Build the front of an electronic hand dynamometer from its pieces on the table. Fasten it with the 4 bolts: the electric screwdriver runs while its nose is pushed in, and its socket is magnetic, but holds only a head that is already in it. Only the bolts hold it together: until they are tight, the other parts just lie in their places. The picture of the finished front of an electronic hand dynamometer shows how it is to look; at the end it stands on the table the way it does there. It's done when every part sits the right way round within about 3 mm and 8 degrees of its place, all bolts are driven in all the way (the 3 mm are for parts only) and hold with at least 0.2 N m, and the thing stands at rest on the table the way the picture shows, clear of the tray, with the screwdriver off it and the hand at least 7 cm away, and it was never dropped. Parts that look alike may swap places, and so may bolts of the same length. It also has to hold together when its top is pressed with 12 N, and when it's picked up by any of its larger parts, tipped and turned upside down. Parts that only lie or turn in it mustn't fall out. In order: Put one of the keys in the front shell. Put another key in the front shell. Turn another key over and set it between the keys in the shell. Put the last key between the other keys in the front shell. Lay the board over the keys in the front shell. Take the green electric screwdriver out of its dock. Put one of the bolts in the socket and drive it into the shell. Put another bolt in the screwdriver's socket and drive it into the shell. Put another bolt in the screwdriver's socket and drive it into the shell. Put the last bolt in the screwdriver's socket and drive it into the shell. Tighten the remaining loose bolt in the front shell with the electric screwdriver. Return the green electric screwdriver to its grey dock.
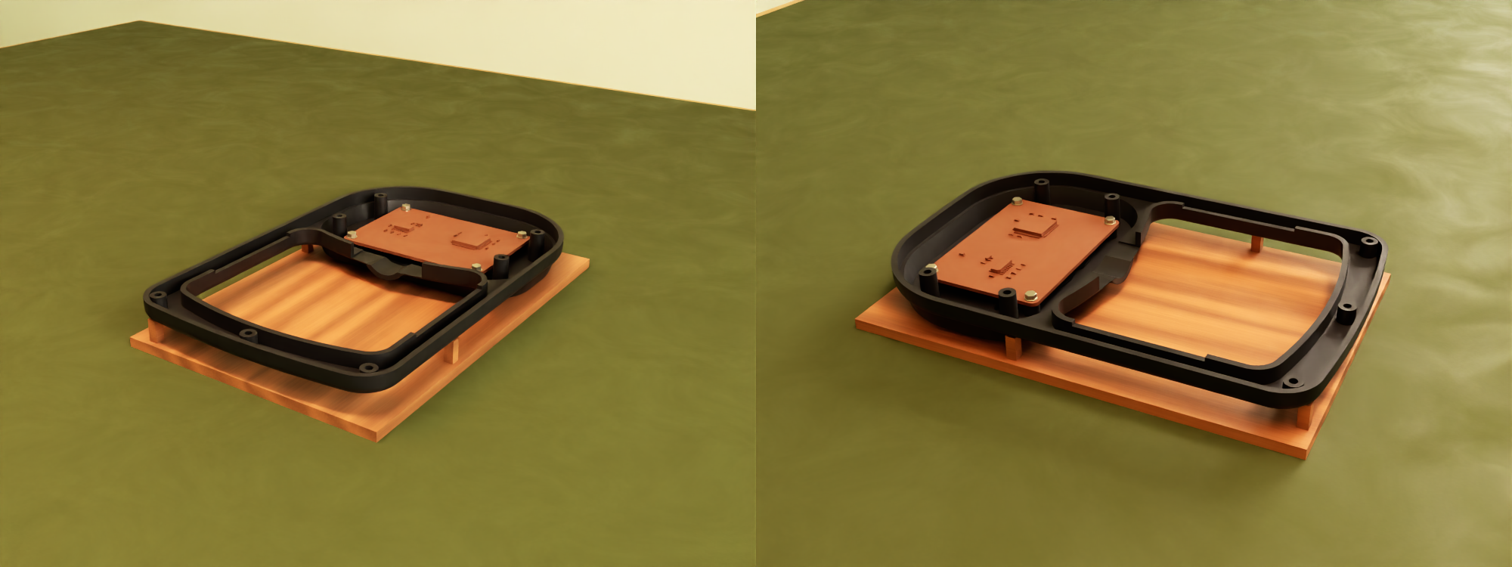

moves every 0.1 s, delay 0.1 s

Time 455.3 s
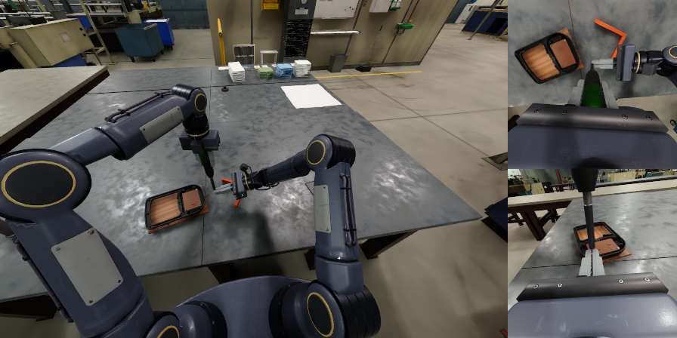C546 R459646359404525485484500599001e548569333 L459605360501600499600499501030e425546289 E491546

L500499499500491500500
hold
hold
hold
hold
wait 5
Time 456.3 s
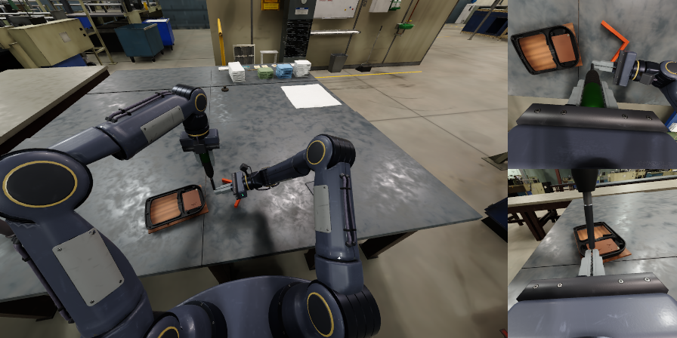C546 R459646359404524485484500599002e548569333 L459605360500600499599500516030e426546288 E491546

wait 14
R500499499
R500501499
R500503499
R500505498
R501505496
R501504494
R501503494
